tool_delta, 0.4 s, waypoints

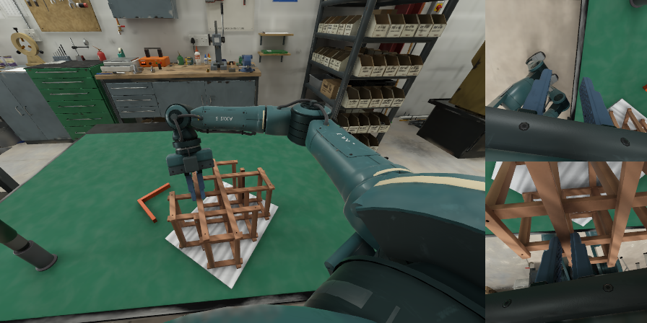R -121 372 329, 13 90 -40, 95 0 31, 13. L -449 292 55, 0 100 0, 10 0 100, 37. Base. Head -35 38. Camera 565, 0 61 79, 100 0 0

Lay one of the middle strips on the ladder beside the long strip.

R505499510500500501487 L500500500
